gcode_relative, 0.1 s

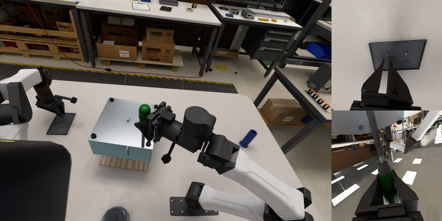R 214 -68 1091, 57 82 -8, -82 57 -2, 29. L 486 357 800, 0 0 -100, -97 23 0, 14. Camera -126 -86 1497, 70 -11 -71, -4 -99 12

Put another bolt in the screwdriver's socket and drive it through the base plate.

T1 G91 G1 X0.1 Y0.0 Z0.0 A0.0 B0.1 C0.3 S19.2
T2 G91 G1 X0.1 Y0.1 Z-1.2
